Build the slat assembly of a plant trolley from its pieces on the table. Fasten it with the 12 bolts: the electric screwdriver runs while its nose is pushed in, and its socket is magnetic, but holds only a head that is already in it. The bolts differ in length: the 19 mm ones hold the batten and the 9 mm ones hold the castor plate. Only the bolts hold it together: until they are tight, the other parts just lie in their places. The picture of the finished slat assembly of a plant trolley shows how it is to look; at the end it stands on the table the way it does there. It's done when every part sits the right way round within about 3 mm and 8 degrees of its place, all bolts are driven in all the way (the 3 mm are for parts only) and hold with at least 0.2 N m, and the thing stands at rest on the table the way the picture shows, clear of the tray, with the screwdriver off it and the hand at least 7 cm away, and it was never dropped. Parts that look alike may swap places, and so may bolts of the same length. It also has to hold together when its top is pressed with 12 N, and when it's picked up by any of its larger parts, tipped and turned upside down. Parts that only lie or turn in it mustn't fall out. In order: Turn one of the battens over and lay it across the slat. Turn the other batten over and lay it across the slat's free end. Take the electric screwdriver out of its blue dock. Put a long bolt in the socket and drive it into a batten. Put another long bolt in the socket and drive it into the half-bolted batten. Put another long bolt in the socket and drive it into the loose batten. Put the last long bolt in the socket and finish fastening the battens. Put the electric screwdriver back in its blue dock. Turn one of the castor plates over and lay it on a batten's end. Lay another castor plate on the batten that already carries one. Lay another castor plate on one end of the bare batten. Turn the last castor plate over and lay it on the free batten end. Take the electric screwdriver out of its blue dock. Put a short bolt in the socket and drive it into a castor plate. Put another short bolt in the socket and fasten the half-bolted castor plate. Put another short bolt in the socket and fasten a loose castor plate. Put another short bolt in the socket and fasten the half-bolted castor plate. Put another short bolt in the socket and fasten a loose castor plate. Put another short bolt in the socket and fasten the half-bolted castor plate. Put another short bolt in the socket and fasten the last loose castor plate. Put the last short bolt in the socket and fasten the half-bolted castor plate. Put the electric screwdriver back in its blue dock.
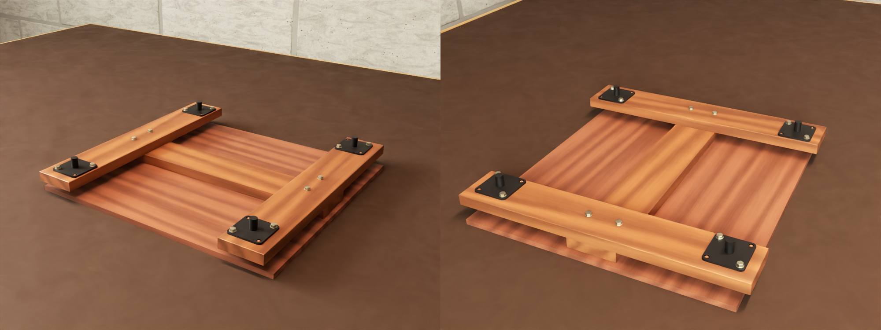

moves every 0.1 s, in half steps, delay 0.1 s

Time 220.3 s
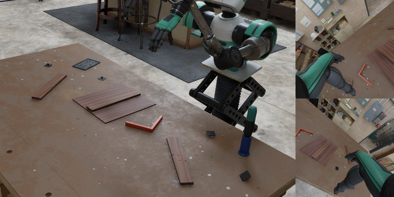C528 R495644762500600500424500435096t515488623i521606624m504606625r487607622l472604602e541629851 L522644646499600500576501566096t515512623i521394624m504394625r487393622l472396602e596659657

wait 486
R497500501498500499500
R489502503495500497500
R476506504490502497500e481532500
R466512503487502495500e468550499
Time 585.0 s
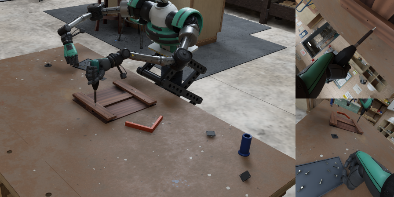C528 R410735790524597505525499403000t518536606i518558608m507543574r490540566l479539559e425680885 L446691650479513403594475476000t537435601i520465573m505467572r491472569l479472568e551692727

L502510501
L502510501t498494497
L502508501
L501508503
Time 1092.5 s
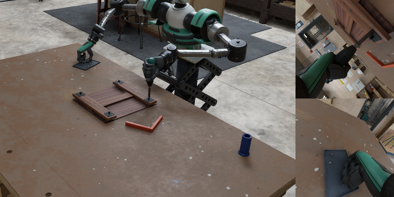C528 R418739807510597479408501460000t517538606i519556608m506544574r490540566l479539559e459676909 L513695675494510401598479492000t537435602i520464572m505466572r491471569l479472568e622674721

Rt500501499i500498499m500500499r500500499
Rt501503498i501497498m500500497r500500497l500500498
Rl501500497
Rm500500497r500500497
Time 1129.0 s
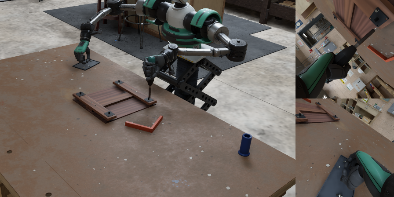C528 R421735798521597490454501411000t517536607i518558608m507543574r490540566l478539560e455674901 L513689665494509401597479492000t537435602i520465572m505466572r491471569l479472568e622673721

hold
Ll498487479
hold
hold
Lt496493496
hold
hold
Li501491479
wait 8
L500500500
L497506498t498493495l499487479
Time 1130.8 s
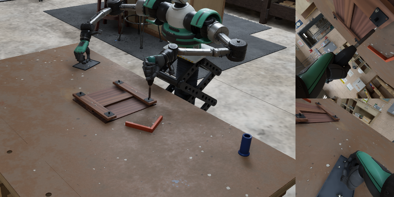C528 R421735798521597490455501411000t517536607i518558608m507543574r490540566l478539560e455674901 L513689665494509401597479492000t536435602i519464572m505466572r491471569l479472568e622673721

L492510498
L494508499
L497506501
L499502502503500502500i502492479l498487479
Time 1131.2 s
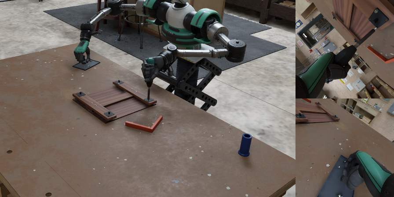C528 R421735798521597490455501411000t517536607i518558608m507543574r490540566l478539560e455674901 L512691665494509401597479492000t536434601i519465572m505466572r491471569l479472568e621674721

hold
hold
hold
hold
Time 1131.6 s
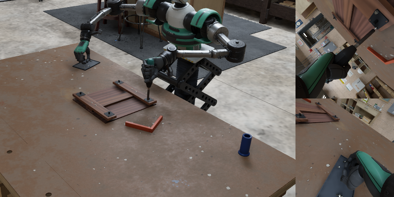C528 R421735798521597490455501411000t517536607i518558608m507543574r490540566l478539560e455674901 L511692665494510401598480492000t537434601i520465572m505466572r491471569l479472568e620674721

L502496501
hold
hold
hold
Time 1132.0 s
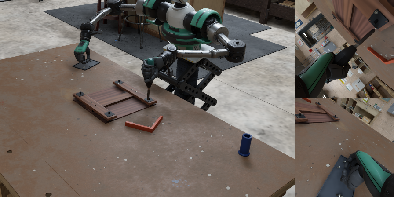C528 R421735798521597490455501411000t517536607i518558608m507543574r490540566l478539560e455674901 L511692665494510401598480492000t537434601i520465572m505466572r491471569l479472568e620674721

hold
L503496502
hold
L503496502
hold
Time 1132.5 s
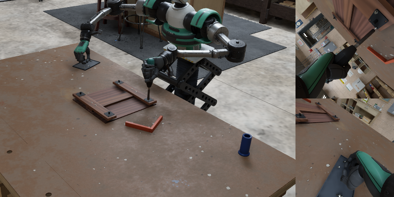C528 R421735798521597490455501411000t517536607i518558608m507543574r490540566l478539560e455674901 L512692665494510401598480492000t537434601i520465572m505466572r491471569l479472568e621674721

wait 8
L501498503
hold
hold
Lm501490482
hold
hold
hold
Lm500490482
hold
L502498501
L504500500
L504502500
hold
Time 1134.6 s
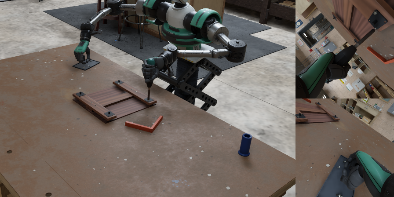C528 R421735798521597490455501411000t517536607i518558608m507543574r490540566l478539560e455674901 L512692665494510401598480492000t537434601i520465572m506466572r491471569l479472568e621674721

L502500501t497493496
L502498501501500498500m499490482
hold
hold
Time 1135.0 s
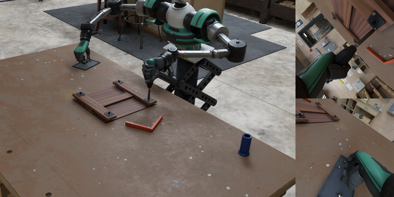C528 R421735798521597490455501411000t517536607i518558608m507543574r490540566l478539560e455674901 L512693665494510401598480492000t537434601i520465572m506466572r491471569l479472568e621674721

hold
hold
hold
hold
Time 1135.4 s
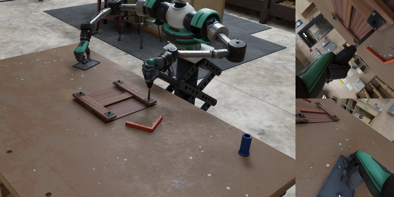C528 R421735798521597490455501411000t517536607i518558608m507543574r490540566l478539560e455674901 L512693665494510401598480492000t537434601i520465572m505466572r491471569l479472568e621674721

hold
hold
hold
hold
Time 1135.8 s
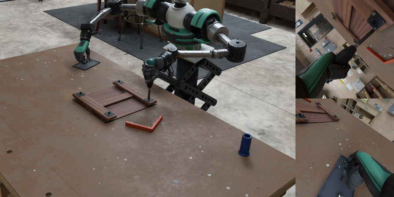C528 R421735798521597490455501411000t517536607i518558608m507543574r490540566l478539560e455674901 L512693665494510401598480492000t537434601i520465572m505466572r491471569l479472568e621674721

hold
hold
Lm500490483
hold
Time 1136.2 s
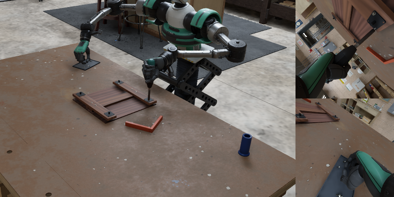C528 R421735798521597490455501411000t517536607i518558608m507543574r490540566l478539560e455674901 L512693665494510401598480492000t537434601i520465572m505466572r491471569l479472568e621674721

hold
hold
hold
hold
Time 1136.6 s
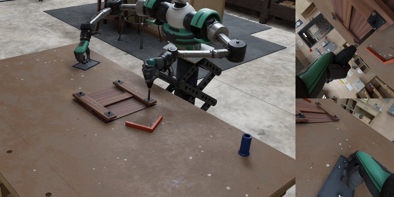C528 R421735798521597490455501411000t517536607i518558608m507543574r490540566l478539560e455674901 L512693665494510401598480492000t537434601i520465572m505466572r491471569l479472568e621674721

Li501491479l498487478
hold
L500500500
L500506500
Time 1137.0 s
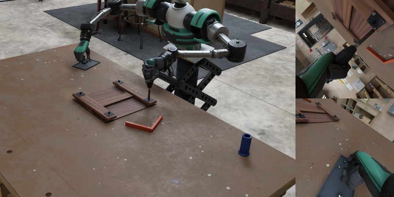C528 R421735798521597490455501411000t517536607i518558608m507543574r490540566l478539560e455674901 L512693665494510401598480492000t537434601i519465572m505466572r491471569l479472568e621674721

L502510501r499489481
L502512501
L503512499
hold
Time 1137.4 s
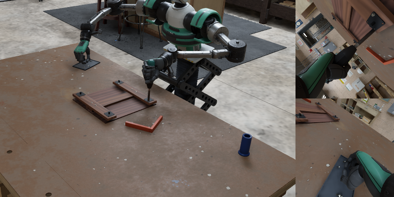C528 R421734798521597490455501411000t517536607i518558608m507543574r490540566l478539560e455674901 L512694665494510401598480492000t536434601i519465572m505466572r491471569l479472568e621675721

L502510501
hold
hold
hold
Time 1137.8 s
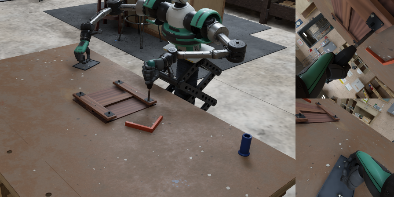C528 R421735798521597490455501411000t517536607i518558608m507543574r490540566l478539560e455674901 L512694665494511401598480492000t536434601i519465572m505466572r491471569l479472568e621675721

hold
Le500512500
L500510500
hold
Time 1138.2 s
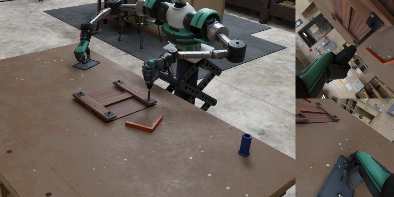C528 R421735798521597490455501411000t517536607i518558608m507543574r490540566l478539560e455674901 L512694665494511401598480492000t536434601i519465572m505466572r491471569l479473568e621675721

hold
Lt497493496i502492479l498487479
L502510501
Lm501490483
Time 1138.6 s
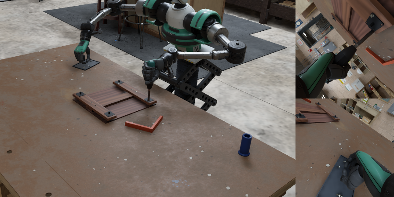C528 R421734798521597490455501411000t517536607i518558608m507543574r490540566l478539560e455675901 L512694665494511401598480492000t536434601i519465572m505466572r491471569l479472568e621676721

L501510503
hold
L502512501
hold
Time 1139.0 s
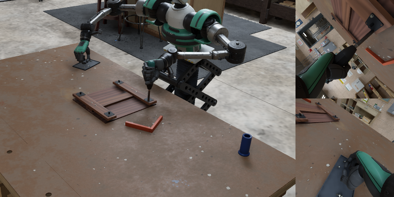C528 R421735798521597490455501411000t517536607i518558608m507543574r490540566l478539560e455675901 L512695665494511401598480492000t536435602i520465572m506466572r491471569l479473568e621676721

Lm500490483
hold
hold
Ll499487479
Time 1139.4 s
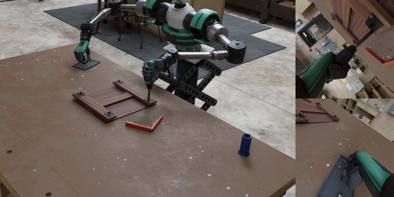C528 R421735798521597490455501411000t517536607i518558608m507543574r490540566l478539560e455675901 L512695665494511401598480492000t536435602i520465572m506466572r491471569l479473568e621676721

L502512501
hold
hold
hold
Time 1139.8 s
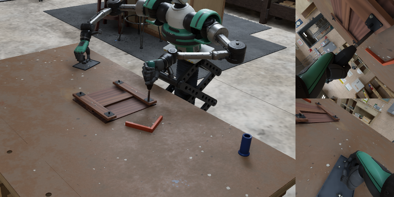C528 R421734798521597490455501411000t517536607i518558608m507543574r490540566l478539560e455675901 L512695665494511401598481492000t536435602i520465572m506466572r491471569l479472568e621676721

hold
Lm499490483
L499512502l498487479
hold
